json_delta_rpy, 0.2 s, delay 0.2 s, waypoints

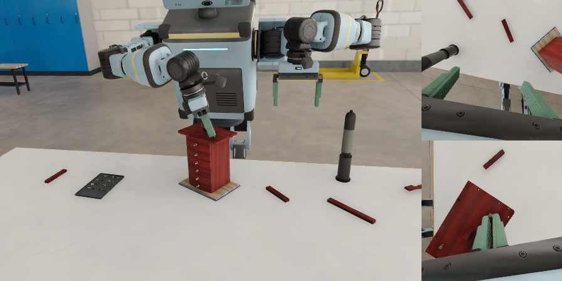R 523 87 207, -6 33 -94, 97 25 3, 6. L 419 332 273, 0 0 -100, 1 -100 0, 110. Base. Camera 1452 287 575, -90 -20 -38, -20 98 -4

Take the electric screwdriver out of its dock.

{"right": {"position": {"x": -0.3, "y": 1.1, "z": -1.4}, "rotation": {"roll": 0.0, "pitch": 0.0, "yaw": -0.4}, "grip": 0.00}, "left": {"position": {"x": 0.7, "y": 0.9, "z": -0.9}}, "base": {"forward": 0.3, "left": -0.3, "turn_left": 0.0}}
